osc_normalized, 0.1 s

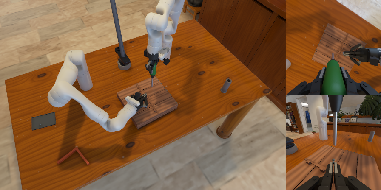R 413 -38 886, -48 82 -30, 86 51 0, 2. L 373 37 1073, 1 -2 -100, 50 -87 2, 37. Camera 1078 -391 1966, -51 27 -82, 45 89 1

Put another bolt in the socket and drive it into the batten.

[-0.022, 0.085, -0.002, 0.016, 0.010, 0.001, 1.00, 0.000, 0.000, 0.000, 0.000, 0.000, 0.000, 1.00]
